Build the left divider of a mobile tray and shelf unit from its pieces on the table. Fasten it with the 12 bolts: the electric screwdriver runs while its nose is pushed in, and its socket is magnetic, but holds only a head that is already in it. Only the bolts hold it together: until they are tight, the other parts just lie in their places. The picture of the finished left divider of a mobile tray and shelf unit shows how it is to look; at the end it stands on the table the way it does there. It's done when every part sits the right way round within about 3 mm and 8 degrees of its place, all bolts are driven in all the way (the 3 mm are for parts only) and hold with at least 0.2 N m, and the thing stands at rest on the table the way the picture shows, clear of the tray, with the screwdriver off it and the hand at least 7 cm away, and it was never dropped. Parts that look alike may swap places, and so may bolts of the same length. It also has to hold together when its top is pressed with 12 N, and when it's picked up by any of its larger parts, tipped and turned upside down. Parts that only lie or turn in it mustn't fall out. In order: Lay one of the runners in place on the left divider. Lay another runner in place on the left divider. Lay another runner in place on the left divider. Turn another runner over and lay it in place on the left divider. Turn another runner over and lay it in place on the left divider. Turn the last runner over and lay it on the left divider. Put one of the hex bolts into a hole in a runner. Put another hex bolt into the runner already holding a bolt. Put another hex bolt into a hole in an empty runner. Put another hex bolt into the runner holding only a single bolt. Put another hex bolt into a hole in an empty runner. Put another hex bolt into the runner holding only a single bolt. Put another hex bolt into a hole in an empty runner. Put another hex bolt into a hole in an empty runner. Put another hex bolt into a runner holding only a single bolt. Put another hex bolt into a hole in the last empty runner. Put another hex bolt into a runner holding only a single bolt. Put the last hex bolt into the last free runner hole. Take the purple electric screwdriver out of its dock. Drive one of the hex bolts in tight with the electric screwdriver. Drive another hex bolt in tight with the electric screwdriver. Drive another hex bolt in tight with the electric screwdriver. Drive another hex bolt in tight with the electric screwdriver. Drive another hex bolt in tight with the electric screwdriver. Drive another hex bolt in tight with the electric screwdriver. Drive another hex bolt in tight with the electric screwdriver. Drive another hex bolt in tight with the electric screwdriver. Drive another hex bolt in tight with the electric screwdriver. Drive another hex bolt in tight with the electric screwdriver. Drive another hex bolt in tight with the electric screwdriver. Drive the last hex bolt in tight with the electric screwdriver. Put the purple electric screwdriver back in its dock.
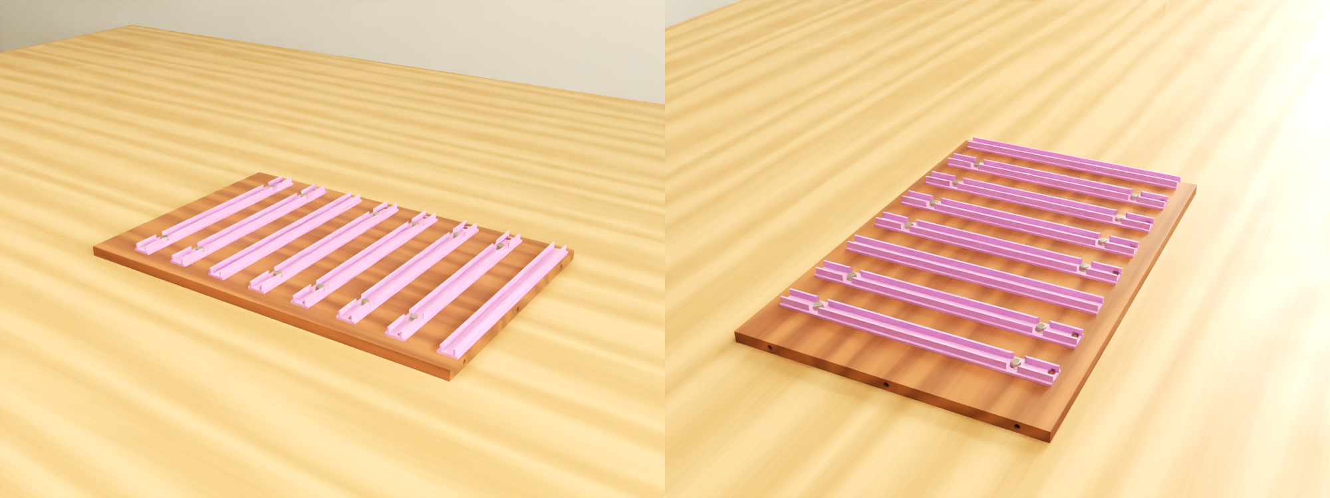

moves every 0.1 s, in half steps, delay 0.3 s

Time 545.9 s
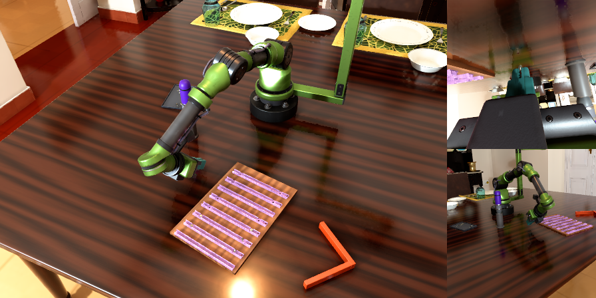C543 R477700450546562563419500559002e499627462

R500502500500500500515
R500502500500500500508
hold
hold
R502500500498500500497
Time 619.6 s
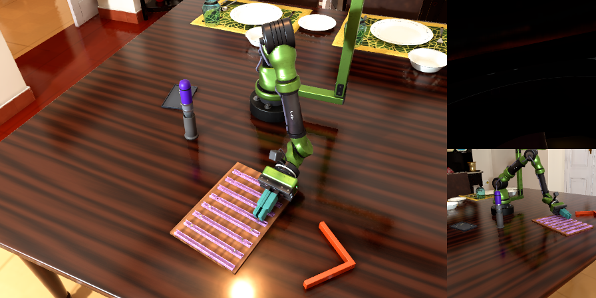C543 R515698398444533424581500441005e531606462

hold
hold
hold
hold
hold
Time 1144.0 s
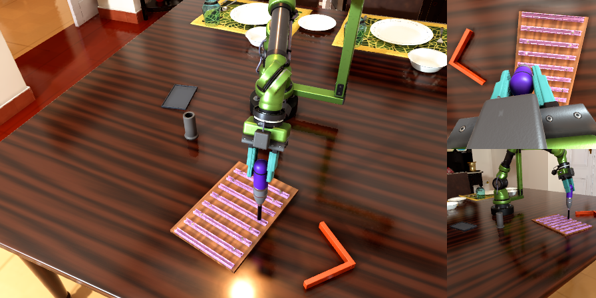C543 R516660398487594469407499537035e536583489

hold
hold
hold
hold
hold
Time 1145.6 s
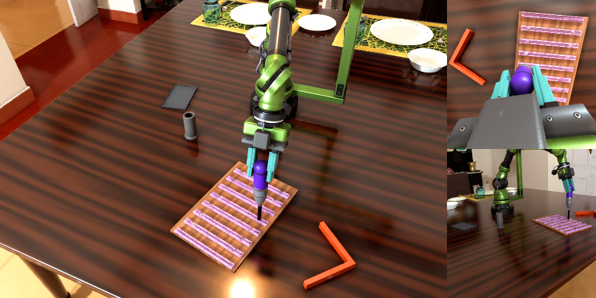C543 R516660398487594469407499537035e536583489

hold
R498504500
hold
R500506500
R500508500
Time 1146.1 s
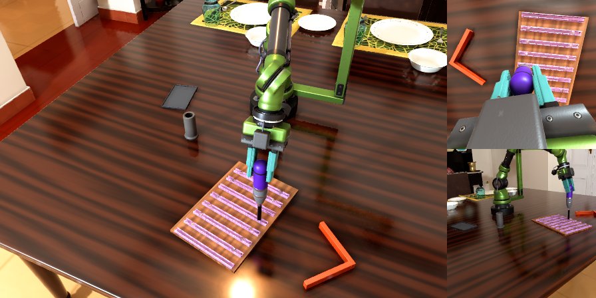C543 R516660398488594469407500537035e536583489

R500510500
R498510502
R500510502
hold
hold
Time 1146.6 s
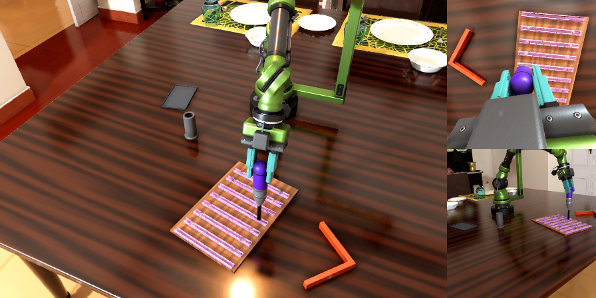C543 R516661398487594469407500537035e536583489

R500508500
hold
R500510500
hold
hold
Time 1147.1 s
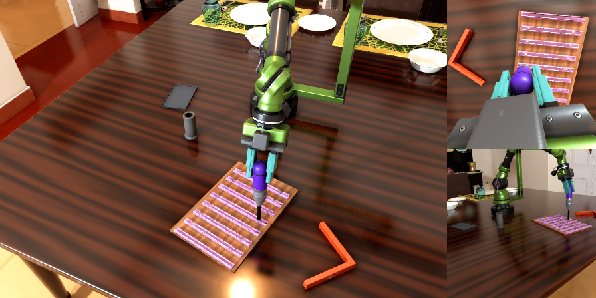C543 R516661398487594469407500537035e536583489

hold
hold
hold
hold
hold
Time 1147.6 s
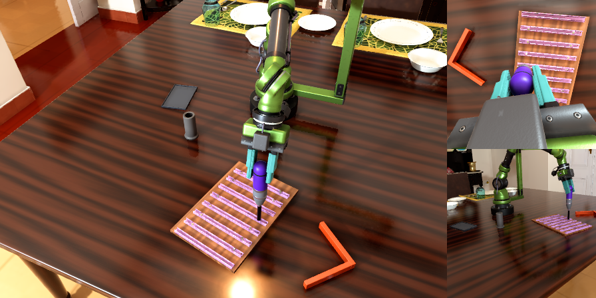C543 R516662398487594469407500537035e536583489

hold
hold
R498510500
hold
hold
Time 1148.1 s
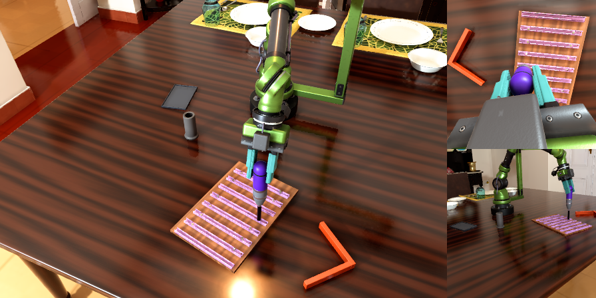C543 R516662398487594469407500537035e536583489

R500510500
hold
hold
hold
hold
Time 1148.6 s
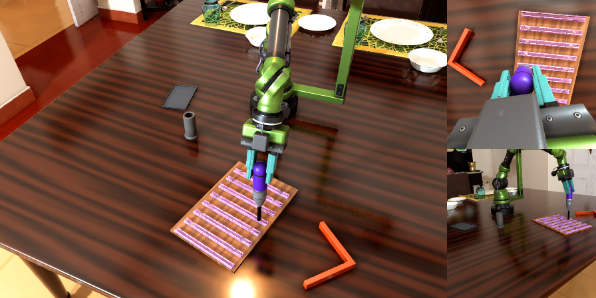C543 R516662398488594469407500537035e536583489

hold
R500510500
hold
hold
R500510500
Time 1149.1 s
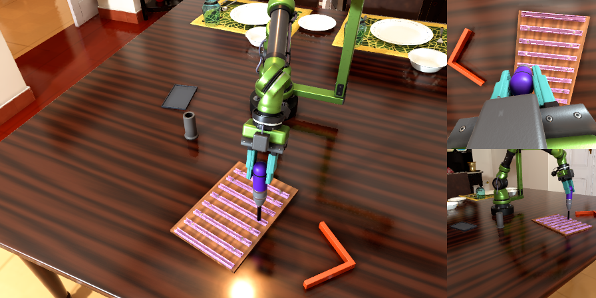C543 R516662398488594469407500537035e536583488

hold
R498512500
hold
hold
R498514502
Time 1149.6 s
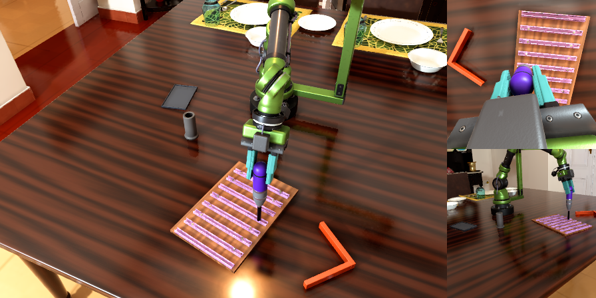C543 R516662398487594469407500537035e536583488

hold
hold
hold
hold
hold
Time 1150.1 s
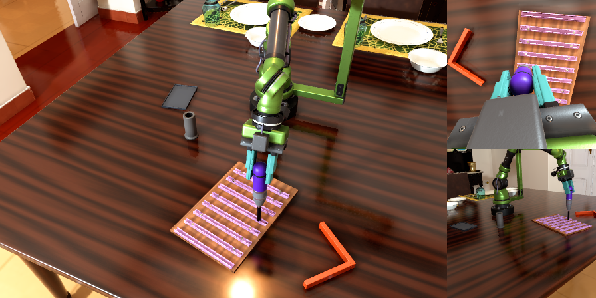C543 R516662398488594469407500536035e536583488

hold
hold
hold
hold
hold
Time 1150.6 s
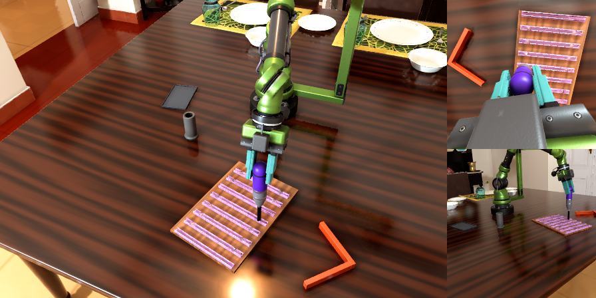C543 R516662398488594469407500537035e536583488

hold
hold
hold
hold
hold
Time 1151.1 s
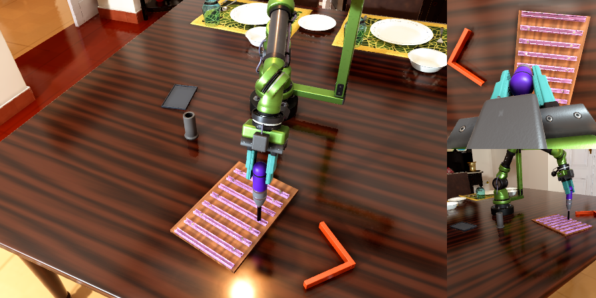C543 R516662398488594469407500537035e536583488

hold
hold
hold
hold
hold
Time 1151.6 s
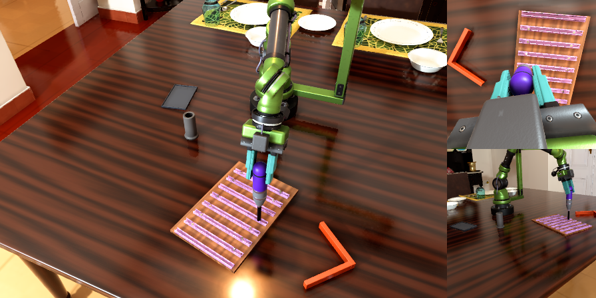C543 R516662398488594469407500537035e536583488

hold
hold
R500510500
R500500500
R504496500502500504500
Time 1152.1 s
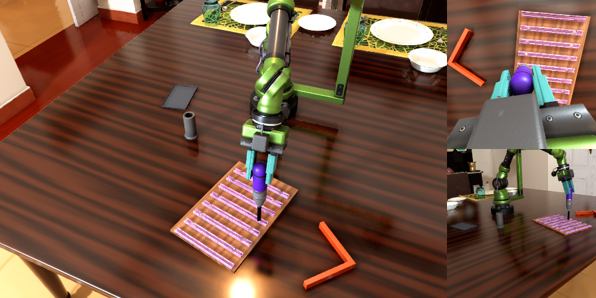C543 R516662398488594469407500537035e536583489

R510498503500500508500
R518502503499500512500
R526502504499500518500
R532502504499500520500
R532502506497500520500
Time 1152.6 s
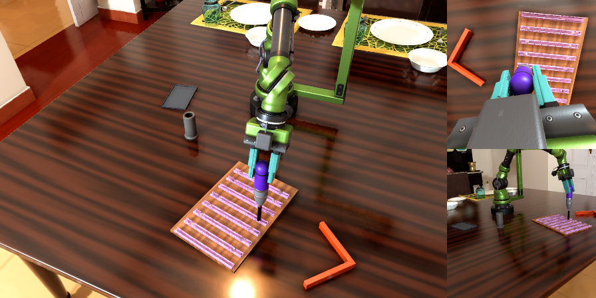C543 R517661398484593468407497537035e537582489

R528502506497500520500
R526502504499500518500
R520502501499500514500
hold
hold
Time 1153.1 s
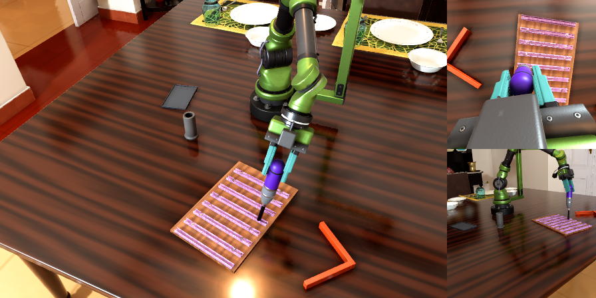C543 R525662399467588466409481537035e544582491

hold
hold
hold
R510500503500500506500
R520504505499500514500
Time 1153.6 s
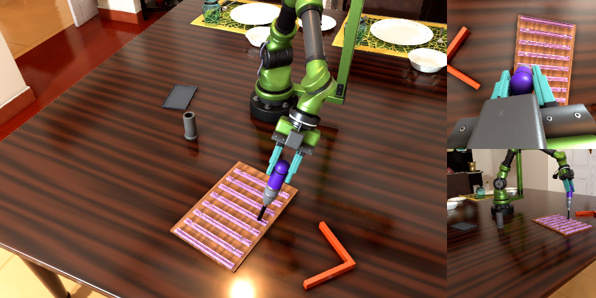C543 R527662399463586465410477537035e547582491

R528508506499500520500
R528510508499500522500
R526510508499500520500
R522510505501500516500
R514510503501500510500
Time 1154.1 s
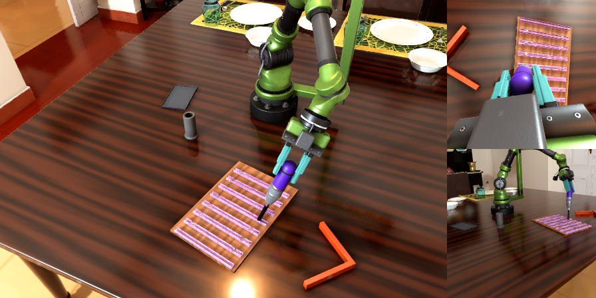C543 R531664400454581464413468538035e550583491

R510506503502500506500
R506504500502502502500
R504502500e492502494
R502498500
R504492502
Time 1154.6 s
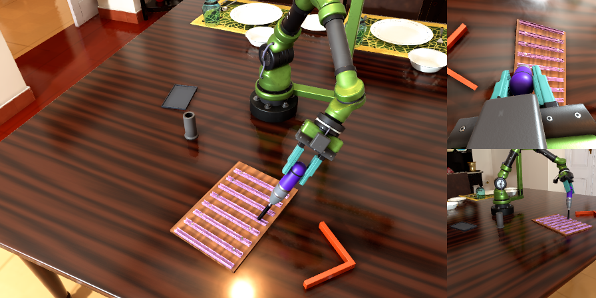C543 R536665401445575462417458538035e557584490

R504488502e488496503
R502486502500500496500
R495482512495498488500
R494478526493496482500
R490476539490496471500
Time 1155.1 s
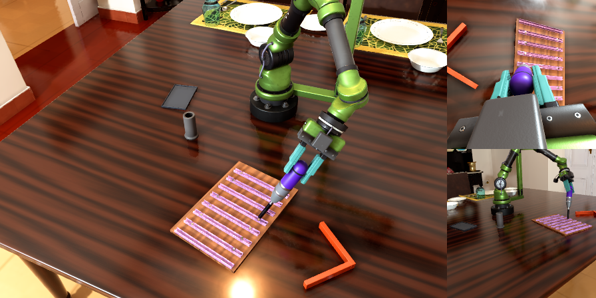C543 R536664401445575464417458538035e555584489

R485478553486496463500
R480484563483496457500
R480490569483494455500
R482494563485494459500
R485498553486496465500
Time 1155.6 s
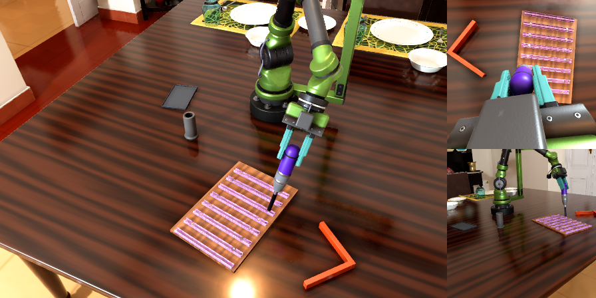C543 R533659411467583455409485538035e545577503

R490500537490498473500
R493500524493498482500
R497498512497500490500
R498498504
hold
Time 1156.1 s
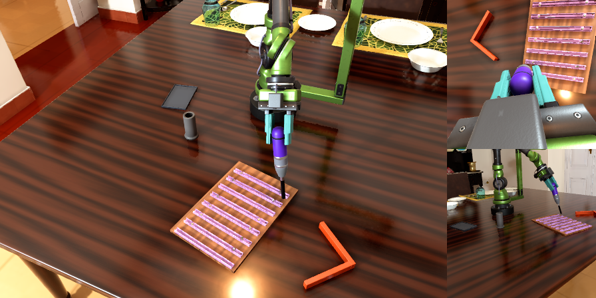C543 R529659425497582443408520534035e536574525

hold
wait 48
R498498502
R488500501
R476504502
R464508502
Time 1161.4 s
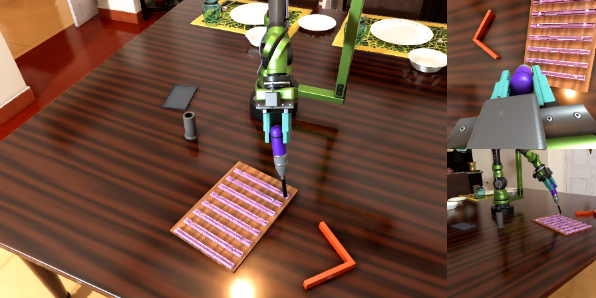C543 R529659425499582443409523534035e535574526

R460510501
R472506500
R488504499
hold
R500502500
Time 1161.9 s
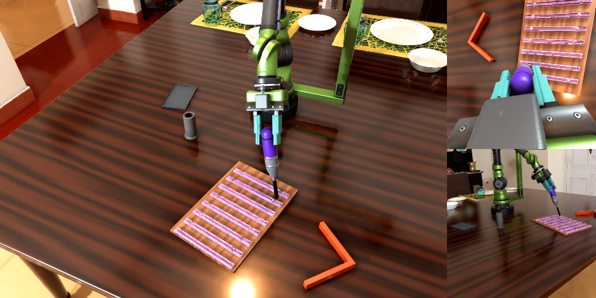C543 R522661426500582443409523534035e535574525

R502502500
R502502500
R502502500
hold
hold
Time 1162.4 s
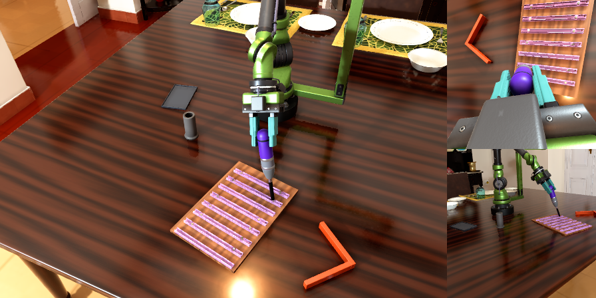C543 R521662426499582443409523534035e535574524

hold
hold
hold
hold
hold
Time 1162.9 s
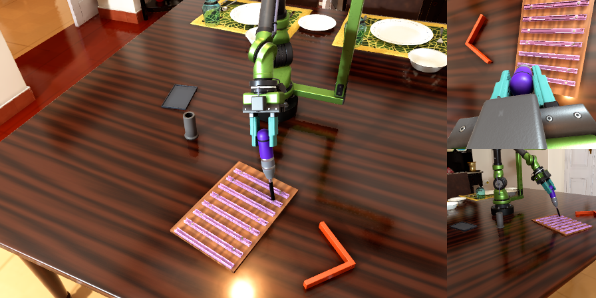C543 R521662426499582443409523534035e535574524

hold
hold
hold
R502500498
R502500496
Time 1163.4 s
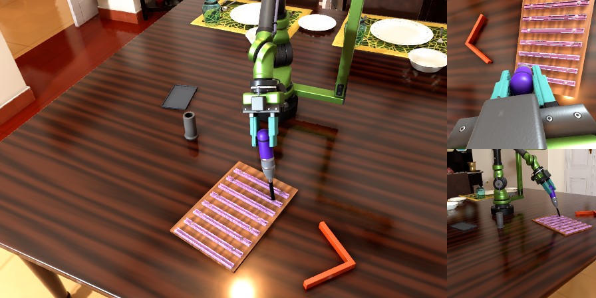C543 R521662426499582442409523534035e535574524

R504498496
hold
R504498494
R503498490502500502500
R507494482510500505500
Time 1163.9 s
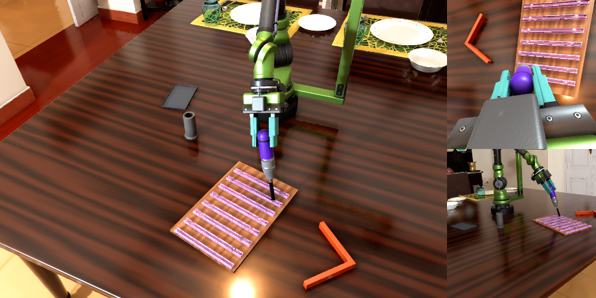C543 R521662425499582443409522534035e535574523

R512490473516498507500
R516490465519498509500
R518490463521500509500
R518490463523502511500
R518494465521500509500
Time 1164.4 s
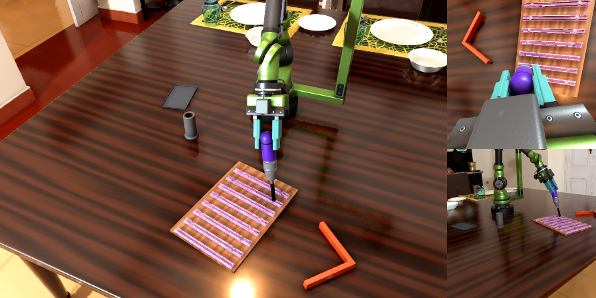C543 R523661422497586449408517535035e537574518

R514498471517500509500
R507498484
hold
hold
hold
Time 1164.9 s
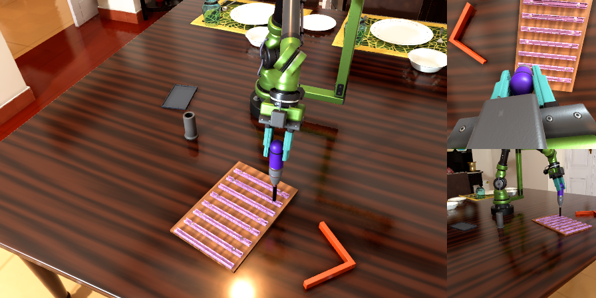C543 R527660413487594468407500537035e542577503

hold
hold
hold
hold
hold
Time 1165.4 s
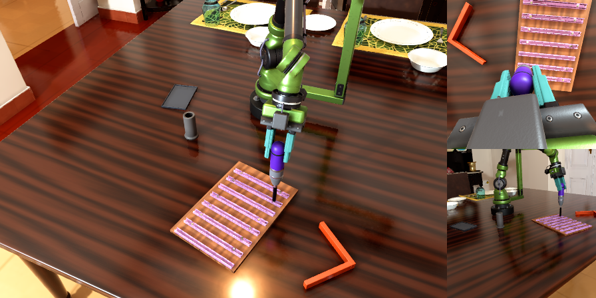C543 R527660412487594469407499537035e543577502

hold
hold
hold
hold
hold
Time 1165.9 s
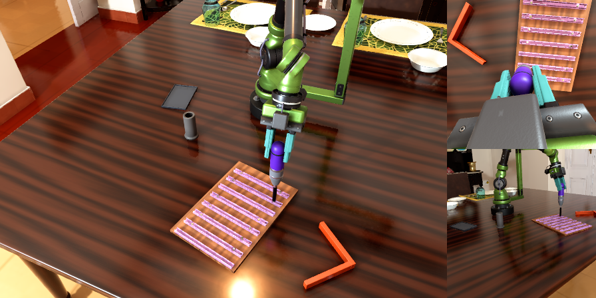C543 R527660412487594469407499537035e543577502

hold
hold
hold
hold
hold
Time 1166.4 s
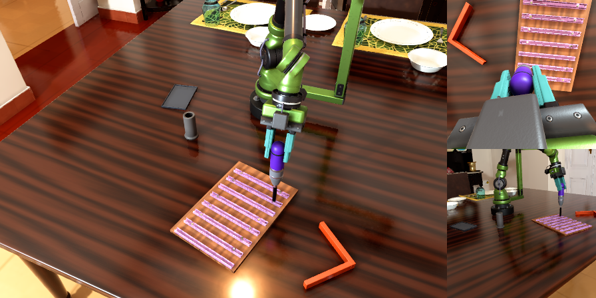C543 R527660412487594469407499537035e543577502

hold
hold
hold
hold
hold
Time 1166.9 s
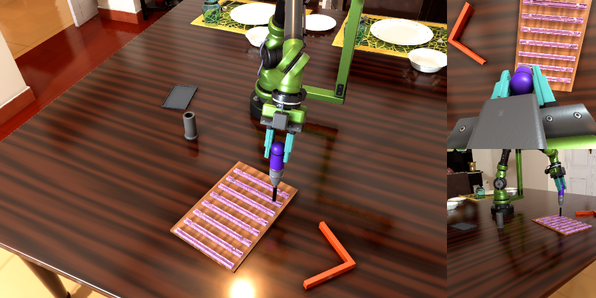C543 R527660412487594469407499537035e543577502

R500500500
R500502502
R500502502
R500500502
R500502502
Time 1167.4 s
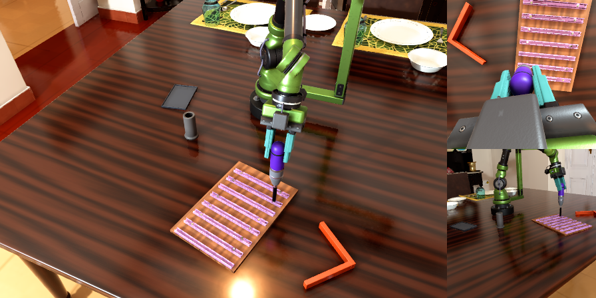C543 R527660412487594469407499537035e543577502

R502504500
R502508500
R500510500
R500510500
R500510500
hold
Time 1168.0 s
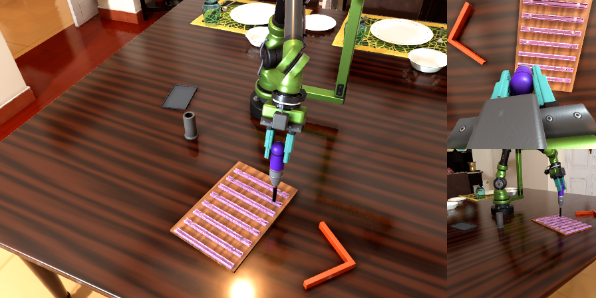C543 R527660413487594469407499537035e543577502

R500508500
R500510500
hold
R500510500
hold
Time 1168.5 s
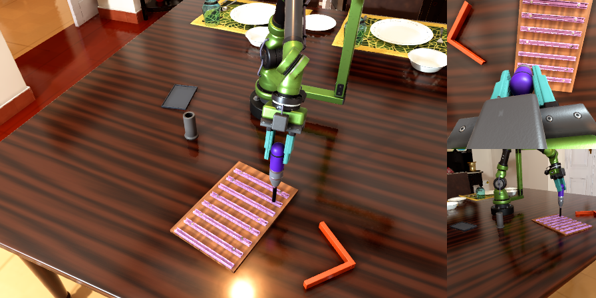C543 R527661413487594469407499537035e543577502

R498510502
hold
hold
hold
hold
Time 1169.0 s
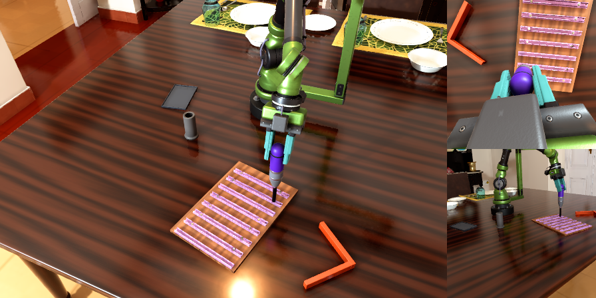C543 R527661413487594469407499537035e543577502

R500510500
hold
R500508498
hold
R500508500
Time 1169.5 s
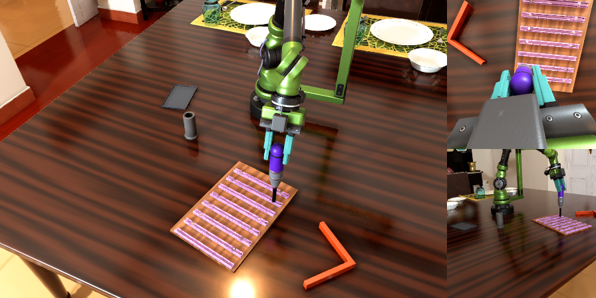C543 R527661413487594469407499537035e543577502

hold
R500510500
hold
hold
hold
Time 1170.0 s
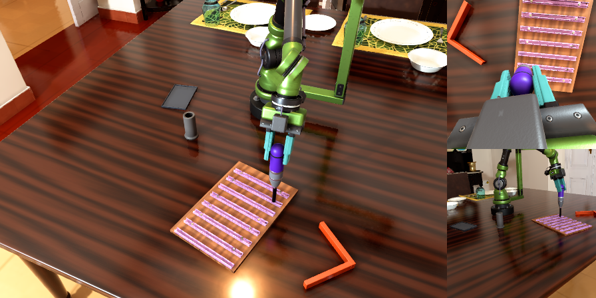C543 R527662413487594469407499537035e543577502

R500510502
hold
R500512502
hold
R498512500
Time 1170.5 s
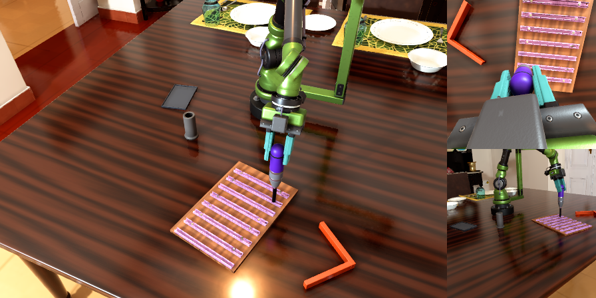C543 R527662413487594469407499537035e543577502

hold
hold
hold
hold
R502512500
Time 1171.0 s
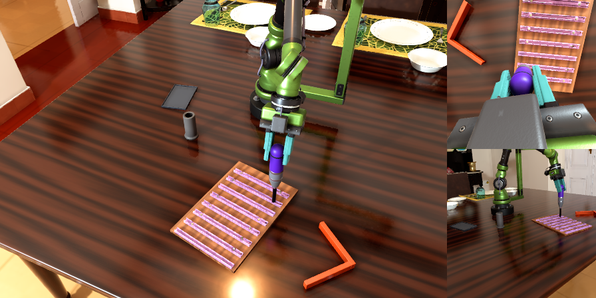C543 R527662413487594469407499537035e543577502

hold
hold
hold
hold
hold
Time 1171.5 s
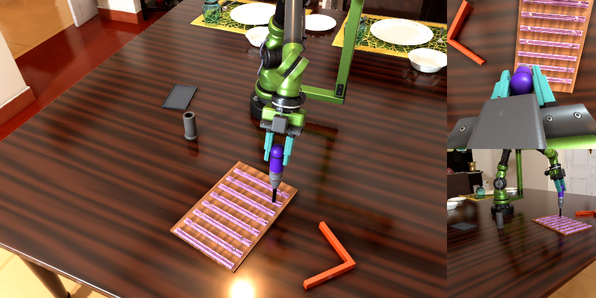C543 R527662413487594469407499537035e543577502

hold
hold
hold
hold
hold
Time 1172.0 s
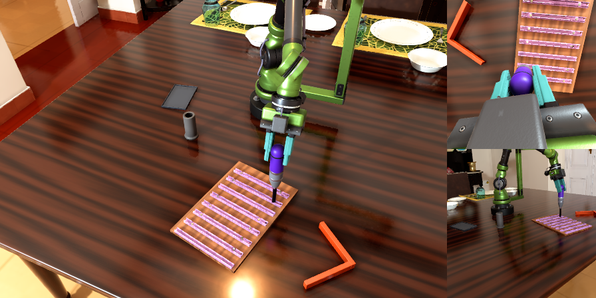C543 R527662412487594469407499537035e543577502

hold
hold
hold
hold
hold
